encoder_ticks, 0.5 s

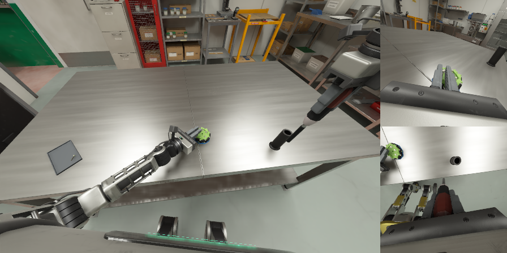R joints 111 68 -93 111 104 -102 27, 386 -306 312, 0 0 -100, 30 -95 0, 30. L joints 10 22 -45 92 -39 -3 -118, 488 4 54, 76 -63 -13, -64 -77 0, 8. Torso joints 413. Base. Head 5 50. Camera 117 7 522, 64 6 -77, 9 -100 0
3314,2817,989,3313,3226,882,2359,30,2163,2298,1535,3091,1605,2018,702,8,413,0,0,2048,2105,2618

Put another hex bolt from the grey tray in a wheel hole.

3315,2816,990,3312,3227,881,2359,20,2155,2286,1546,3078,1597,2031,697,0,413,0,0,2048,2105,2617
